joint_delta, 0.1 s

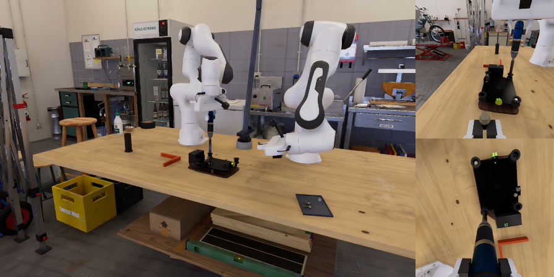R joints 11 -15 35 146 12 46 -40, 365 -50 1005, 0 0 -100, 97 -24 0, 30. L joints -37 17 27 146 78 74 20, 464 239 920, 8 -98 -20, -100 -8 0, 4. Camera 1516 540 1229, -86 -45 -25, -47 88 0

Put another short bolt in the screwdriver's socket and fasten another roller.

R499499499495498508501470 L500500500500500500500496
